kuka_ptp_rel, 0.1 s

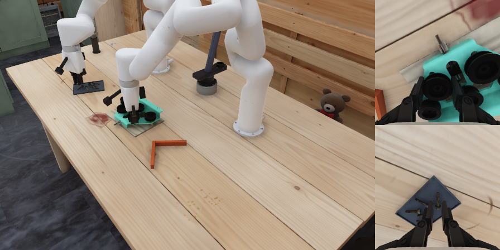R joints 22 9 -30 140 12 31 -41, 480 -394 59, 3 2 -100, 40 -92 0, 16. L joints 8 21 33 127 -19 36 31, 417 15 51, 0 -1 -100, -40 -92 0, 49. Camera 890 963 810, -49 -61 -62, -78 62 0

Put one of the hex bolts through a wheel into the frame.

R: PTP_REL {A1 -0.49, A2 1.51, A3 0.71, A4 -0.37, A5 1.20, A6 -0.77, A7 -0.70}
L: GRIP(30.3)
